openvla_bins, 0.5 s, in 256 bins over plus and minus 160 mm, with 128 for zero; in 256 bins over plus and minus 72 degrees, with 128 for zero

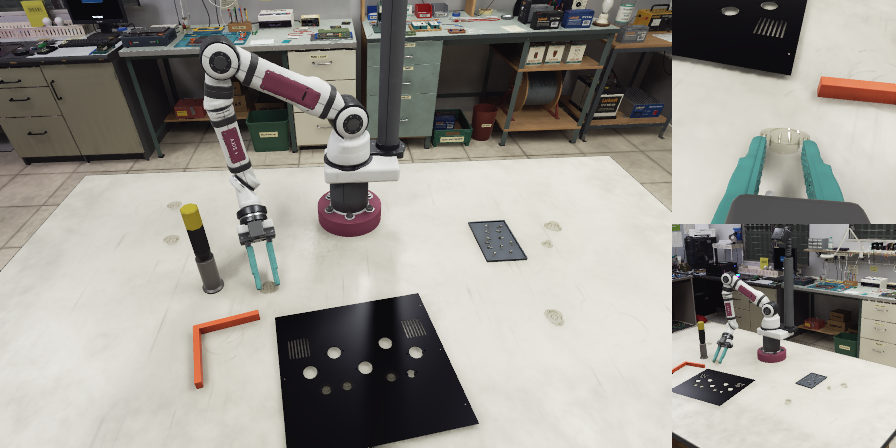R -153 130 909, 25 95 -20, -95 21 -21, 29. Camera 675, -3 -78 -62

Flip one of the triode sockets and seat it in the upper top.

128 118 119 128 127 128 0
